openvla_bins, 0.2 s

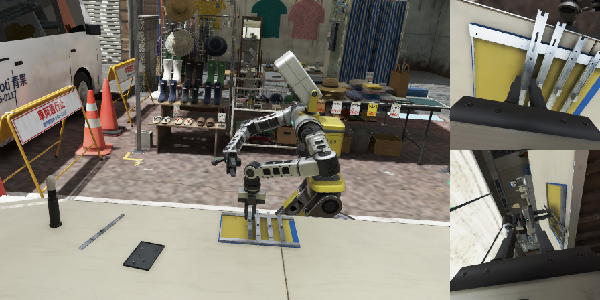R 39 92 1781, 7 35 -93, -4 94 35, 40. L 103 276 1601, -5 94 35, 100 6 -2, 18. Base. Camera 1608, 5 -94 -34

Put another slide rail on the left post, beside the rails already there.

128 128 128 128 128 128 92 127 128 128 128 128 128 0 128 128 128
